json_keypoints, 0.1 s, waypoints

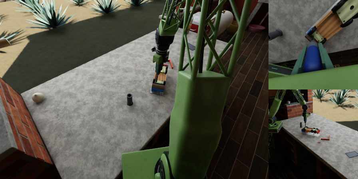R 645 -77 203, -4 -1 -100, 61 -79 -2, 32. Base. Head -8 48. Camera 17 184 740, 66 -9 -74, -14 -99 0
{"arm": {"points": [650.2, -76.1, 322.8, 629.4, -56.2, 203.4, 661.2, -97.6, 202.4]}, "base": [0.0, 0.0, 0.000], "head": [-0.138, 0.838]}

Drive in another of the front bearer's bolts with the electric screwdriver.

{"arm": {"points": [649.1, -76.1, 317.5, 641.0, -69.9, 197.5, 653.2, -85.8, 197.5]}, "base": [0.2, -0.3, 0.000], "head": [-0.120, 0.839]}
